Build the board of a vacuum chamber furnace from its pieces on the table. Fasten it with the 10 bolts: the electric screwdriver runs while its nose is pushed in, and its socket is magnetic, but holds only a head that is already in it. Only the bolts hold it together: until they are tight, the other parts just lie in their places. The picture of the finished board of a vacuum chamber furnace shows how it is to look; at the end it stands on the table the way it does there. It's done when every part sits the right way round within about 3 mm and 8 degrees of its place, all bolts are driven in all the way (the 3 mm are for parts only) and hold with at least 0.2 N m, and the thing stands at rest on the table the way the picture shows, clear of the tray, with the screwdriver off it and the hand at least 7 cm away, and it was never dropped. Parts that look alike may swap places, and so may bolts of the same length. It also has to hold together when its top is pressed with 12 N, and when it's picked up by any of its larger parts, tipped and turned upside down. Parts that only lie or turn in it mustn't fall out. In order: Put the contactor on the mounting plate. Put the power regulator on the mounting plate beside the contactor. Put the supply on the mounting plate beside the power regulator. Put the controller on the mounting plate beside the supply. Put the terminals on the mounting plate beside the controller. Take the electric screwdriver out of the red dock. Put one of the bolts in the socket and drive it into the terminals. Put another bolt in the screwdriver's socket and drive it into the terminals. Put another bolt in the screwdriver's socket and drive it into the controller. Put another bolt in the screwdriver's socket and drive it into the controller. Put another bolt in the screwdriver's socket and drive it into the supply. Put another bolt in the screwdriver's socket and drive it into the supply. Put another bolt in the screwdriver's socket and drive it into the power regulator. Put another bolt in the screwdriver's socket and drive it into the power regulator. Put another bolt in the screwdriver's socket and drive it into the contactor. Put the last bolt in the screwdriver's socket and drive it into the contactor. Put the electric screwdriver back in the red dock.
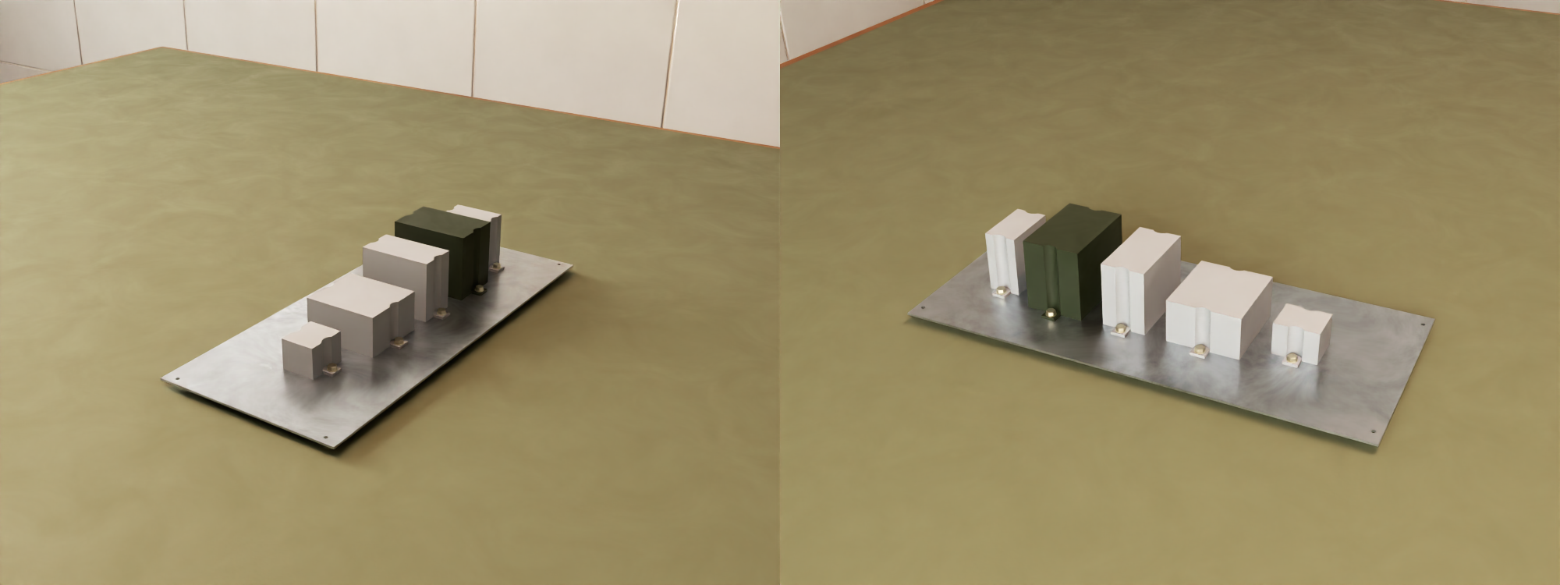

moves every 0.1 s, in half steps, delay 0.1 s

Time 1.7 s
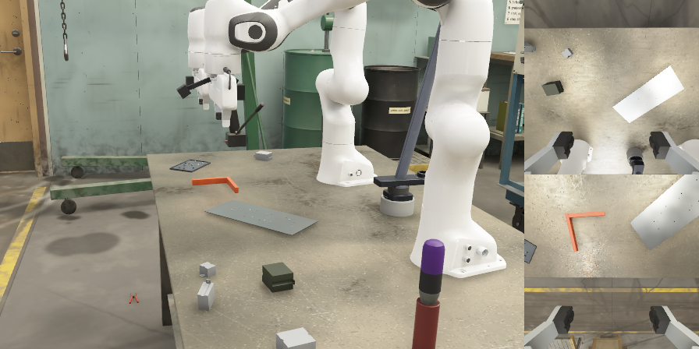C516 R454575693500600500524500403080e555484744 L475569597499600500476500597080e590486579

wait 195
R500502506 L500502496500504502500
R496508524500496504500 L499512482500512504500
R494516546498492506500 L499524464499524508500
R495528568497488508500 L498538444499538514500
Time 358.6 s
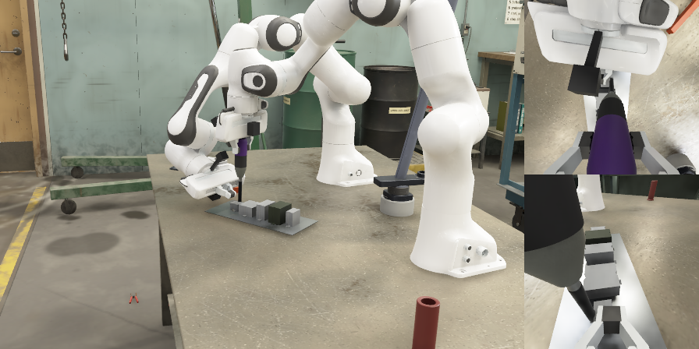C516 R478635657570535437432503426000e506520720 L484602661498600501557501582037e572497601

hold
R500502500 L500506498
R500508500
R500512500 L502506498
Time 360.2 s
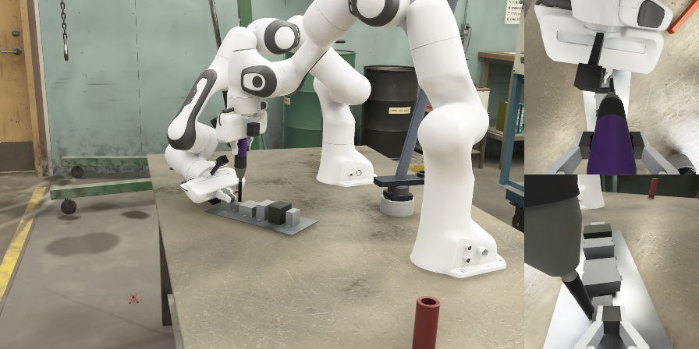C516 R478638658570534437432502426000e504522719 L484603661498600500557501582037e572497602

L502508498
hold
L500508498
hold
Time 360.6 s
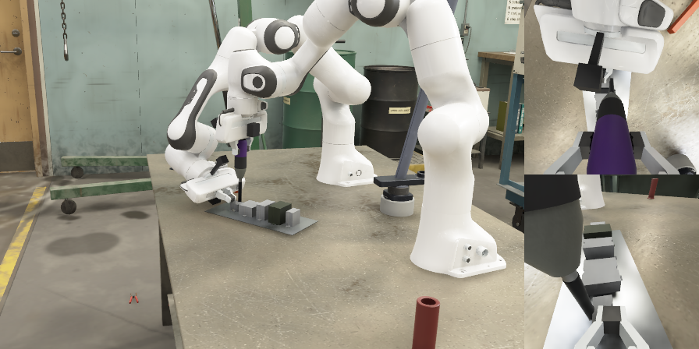C516 R478638658570534437432502426000e504522719 L484603661498600501557500582037e572497602

L502508498
hold
hold
hold
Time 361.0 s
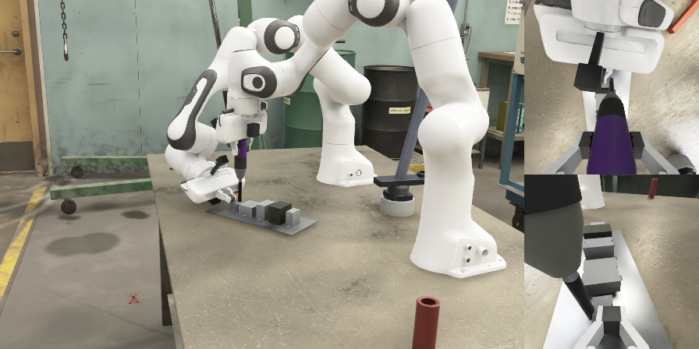C516 R478638658570534437432502426000e504522719 L484603661498600501557500582037e572497602

hold
hold
hold
hold
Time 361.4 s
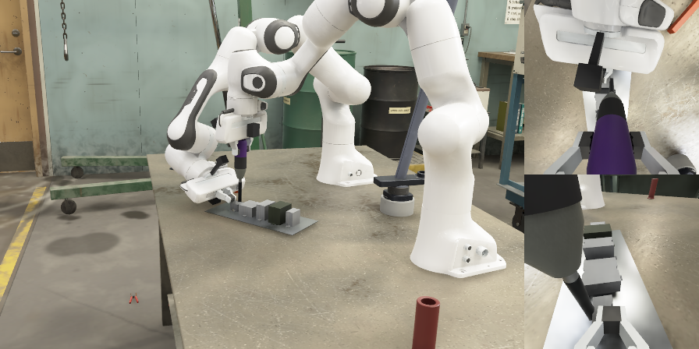C516 R478638658570534437432502426000e504522719 L484603661498600501557500582037e572497602

hold
hold
hold
hold
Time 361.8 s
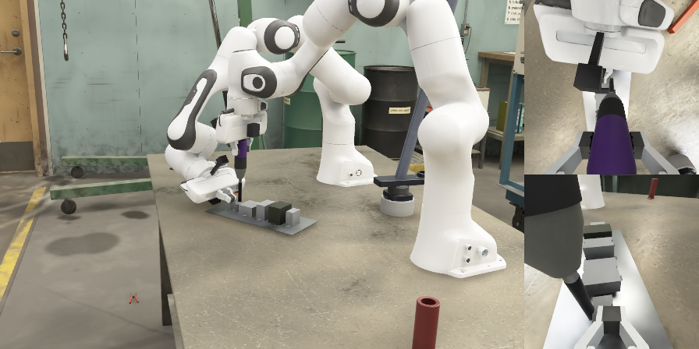C516 R478638658570534437432502426000e504522719 L484604661498600501557500582037e572497602

hold
hold
hold
hold
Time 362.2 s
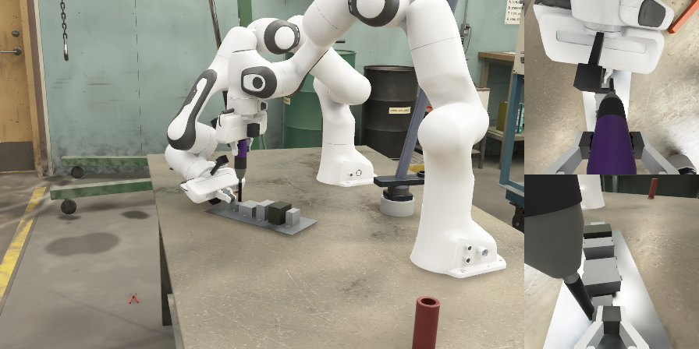C516 R478638658570534437432502426000e504522719 L484604661498600501557500582037e572497602

hold
hold
hold
L502508500
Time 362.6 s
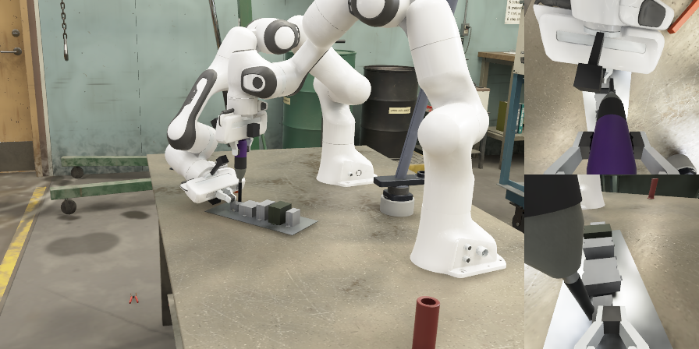C516 R478638658570534437432502426000e504522719 L484604661498600501557500582037e572497602

hold
L502508498
L502508498
hold
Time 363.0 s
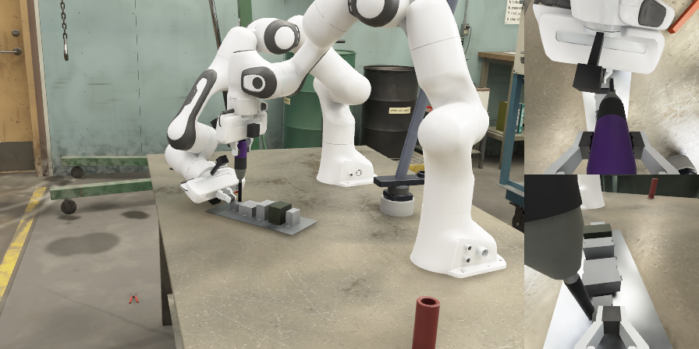C516 R478638658570534437432502426000e504522719 L484604661498600501557500582037e572497602

hold
hold
L502508498
hold
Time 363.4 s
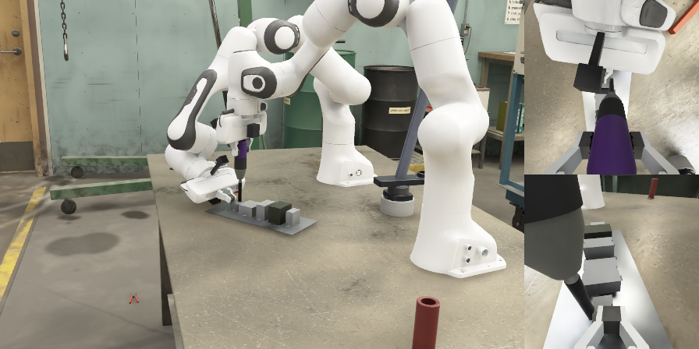C516 R478638658570534437432502426000e504522719 L484604661498600501557500582037e572497602

hold
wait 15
L502502498
L502496498
L504492498
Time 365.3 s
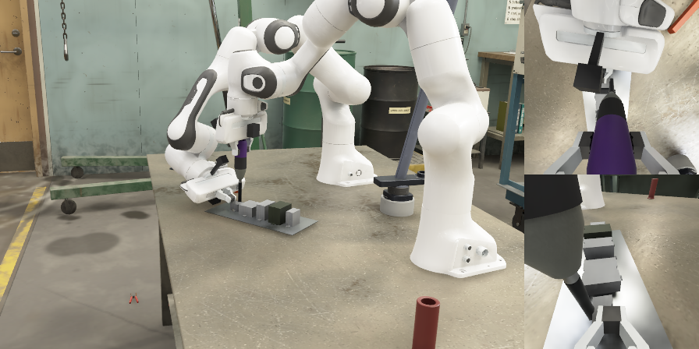C516 R478638658570534437432502426000e504522719 L485603661498600501557500582037e572497602

L504488498
L502482498
L500476500
R502500500 L496474500
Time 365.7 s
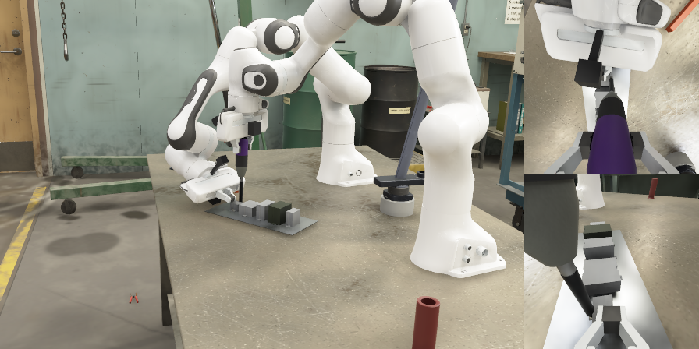C516 R478638658570534437432502426000e504522719 L485601661499600501557500582037e573496601

R502494500 L498470500
R498486506 L500462502
R489482513502500502500 L502458502
R480478530506500506500 L500458504
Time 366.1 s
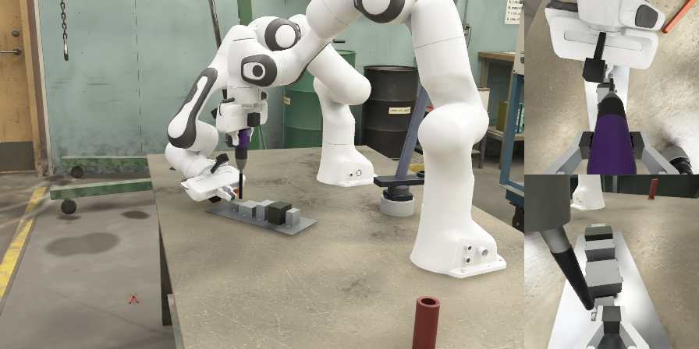C516 R478636659569535437432503427000e505520720 L485594661499600500557500582037e575494599

R476472548507500509500 L498464504
R471468568511500513500 L500478502
R471472584517500517500 L500490500
R471478594519500520500
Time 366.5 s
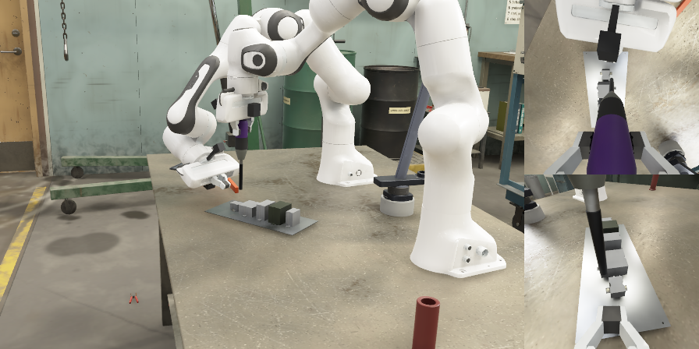C516 R471629676564549441431502427000e510512725 L485589662499600500557500582037e577494598

R470484598519500520500
R468494600519500520500
R468500598519500520500
R470504600519502520500
